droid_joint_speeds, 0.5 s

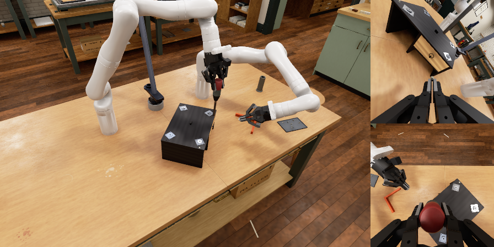R joints 42 30 -31 63 36 83 110, 445 101 373, 39 0 -92, 1 -100 0, 36. L joints -21 71 -40 50 -6 109 81, 519 243 165, -64 -59 -49, -72 26 64, 2. Camera 1112 -519 932, -62 42 -66, 54 84 2

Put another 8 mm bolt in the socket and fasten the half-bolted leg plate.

[0.00, 0.00, 0.00, 0.00, 0.00, 0.00, 0.00, 0.70, 0.07, 0.25, -0.44, 0.10, -0.03, -0.10, 0.95, 0.99]
